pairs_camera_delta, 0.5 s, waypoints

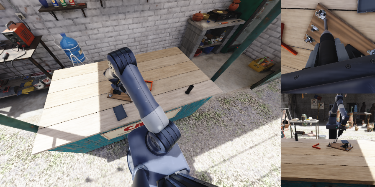R -159 -37 864, 29 47 83, -76 64 -10, 32. Base. Camera 1604, 0 -57 -82

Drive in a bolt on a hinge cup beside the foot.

position x=-20 y=-20 z=-23 rotation rx=+0.1 ry=-1.7 rz=+1.2 grip=-32 | base forward=+0 left=+0 turn_left=+0.0
